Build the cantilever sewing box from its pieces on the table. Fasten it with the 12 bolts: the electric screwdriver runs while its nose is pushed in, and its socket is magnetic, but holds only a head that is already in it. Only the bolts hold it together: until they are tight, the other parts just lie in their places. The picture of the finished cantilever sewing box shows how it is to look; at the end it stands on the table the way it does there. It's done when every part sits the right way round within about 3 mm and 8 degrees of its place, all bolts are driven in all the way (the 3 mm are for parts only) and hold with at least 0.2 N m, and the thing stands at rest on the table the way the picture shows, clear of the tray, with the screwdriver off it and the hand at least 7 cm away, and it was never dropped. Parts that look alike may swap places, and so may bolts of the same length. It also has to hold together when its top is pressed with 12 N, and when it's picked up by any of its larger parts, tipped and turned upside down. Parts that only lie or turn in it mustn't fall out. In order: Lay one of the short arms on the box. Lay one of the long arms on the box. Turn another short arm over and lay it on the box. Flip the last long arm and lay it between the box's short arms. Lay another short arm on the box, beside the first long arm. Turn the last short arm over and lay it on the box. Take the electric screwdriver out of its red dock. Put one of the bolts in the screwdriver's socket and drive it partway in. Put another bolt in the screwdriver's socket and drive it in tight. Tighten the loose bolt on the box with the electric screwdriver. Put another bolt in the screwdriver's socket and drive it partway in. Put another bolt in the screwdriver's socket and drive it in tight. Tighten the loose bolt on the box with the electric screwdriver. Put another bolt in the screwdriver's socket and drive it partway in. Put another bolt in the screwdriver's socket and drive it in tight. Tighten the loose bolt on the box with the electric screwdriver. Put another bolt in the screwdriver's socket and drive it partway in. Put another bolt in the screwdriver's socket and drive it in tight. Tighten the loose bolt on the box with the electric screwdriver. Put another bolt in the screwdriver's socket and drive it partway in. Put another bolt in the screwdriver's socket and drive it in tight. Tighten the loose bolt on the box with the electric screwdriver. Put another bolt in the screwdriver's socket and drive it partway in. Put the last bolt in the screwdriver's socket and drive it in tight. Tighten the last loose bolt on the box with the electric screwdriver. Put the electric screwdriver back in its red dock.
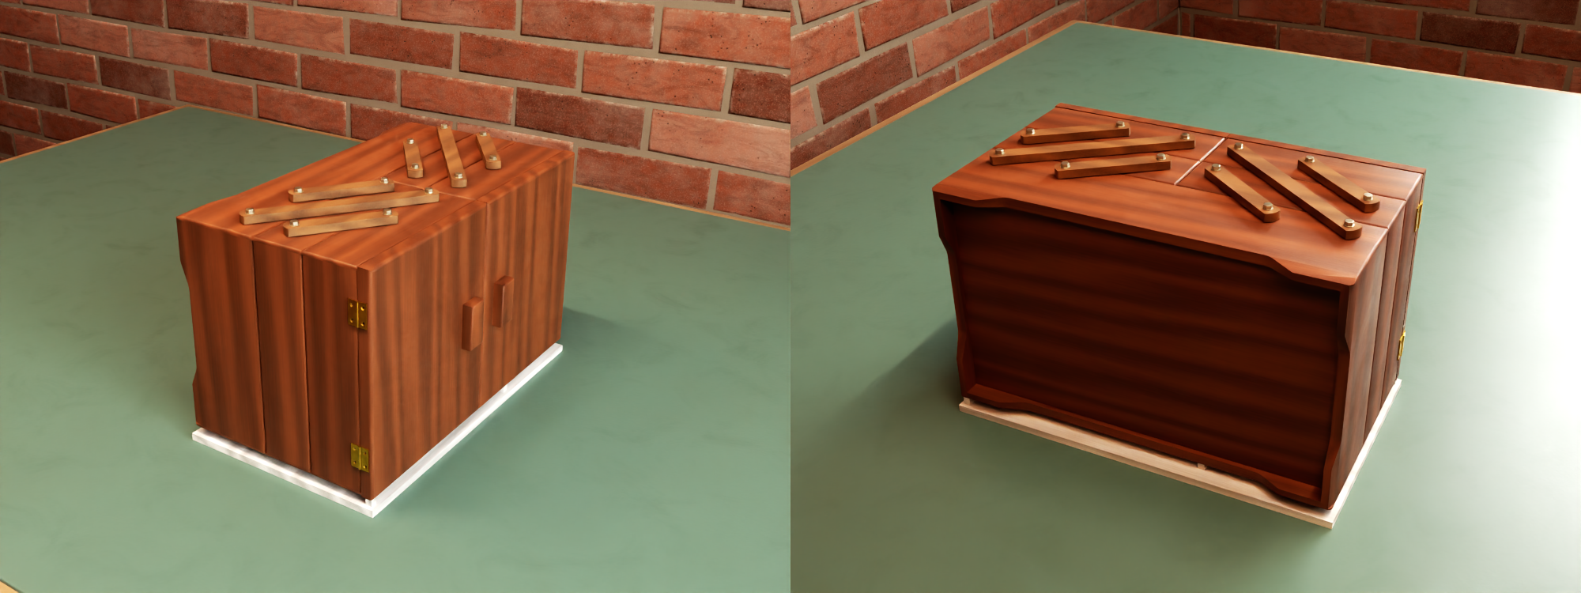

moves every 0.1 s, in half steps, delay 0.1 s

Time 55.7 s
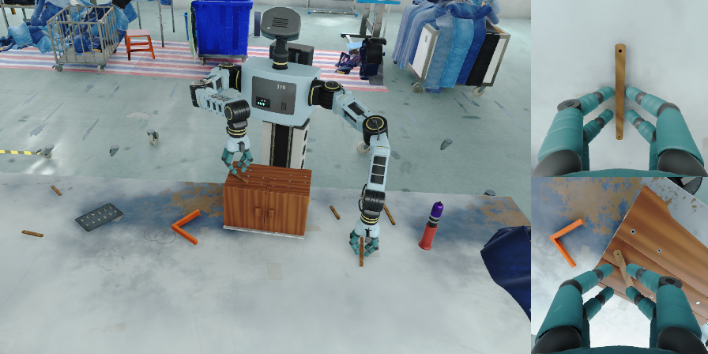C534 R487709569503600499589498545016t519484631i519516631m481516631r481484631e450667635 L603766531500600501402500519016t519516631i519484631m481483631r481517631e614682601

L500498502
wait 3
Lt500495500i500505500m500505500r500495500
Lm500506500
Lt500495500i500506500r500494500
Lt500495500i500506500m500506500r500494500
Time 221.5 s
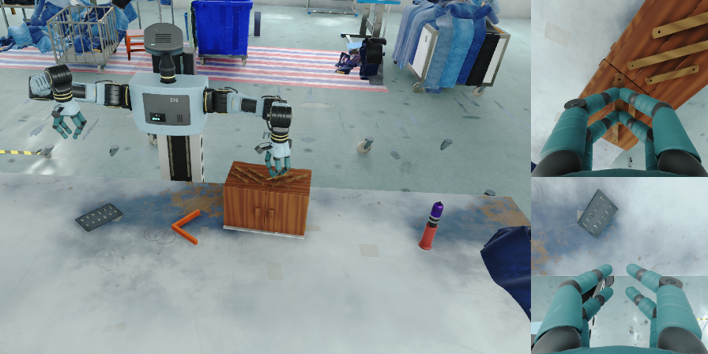C534 R340695594499600502400499498017t518483631i519517631m481516631r481483631e295674646 L530709563501600501449499586000t518506628i519494628m481494628r481505629e526680634

B500542500
B500531500
B500517500
hold
hold
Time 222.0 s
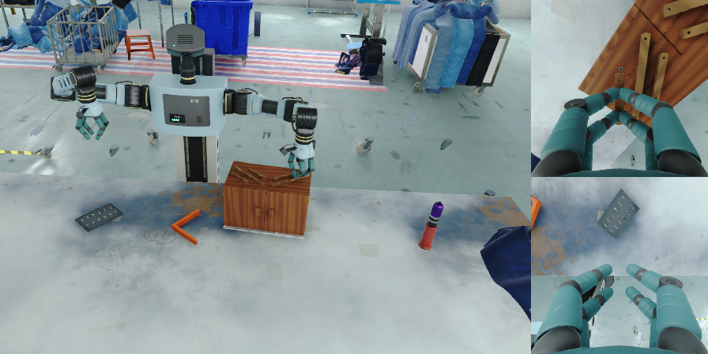C534 R354695593498600502400498498017t518483631i519517631m481516631r481483631e309675646 L544709563501600501449499586000t518506628i519494628m481494628r481505629e540680634

hold
hold
L506502502
hold
R498500502
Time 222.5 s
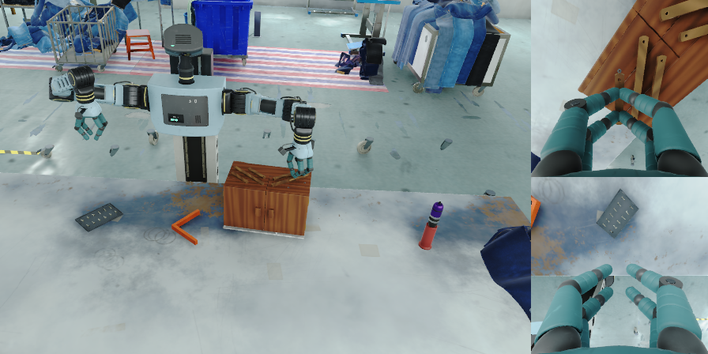C534 R354695593499600502400499498017t518483631i519517631m481516631r481483631e309674646 L543709563501600501449499586000t518506628i519494628m481494628r481505629e540680634

hold
hold
hold
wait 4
L498500504
L493506509
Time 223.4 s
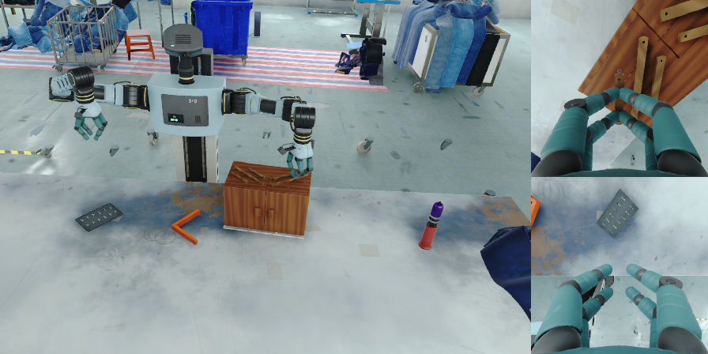C534 R354695593499600502400499498017t518483631i519517631m481516631r481483631e309674646 L543708563501600501449500586000t518506628i519494628m481494628r481505629e540680634

L487512515
L486516519
L487512517
L493508511
L496502506
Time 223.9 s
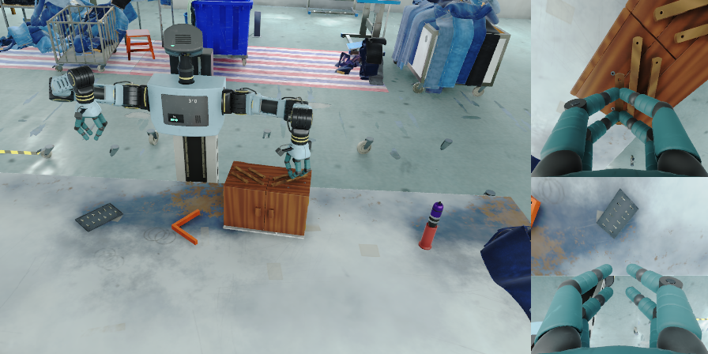C534 R354695593499600502400499498017t518483631i519517631m481516631r481483631e309674646 L541711566501600501449500586000t518506628i519494628m481494628r481505629e542682637

L498500502502500500500
hold
hold
hold
hold
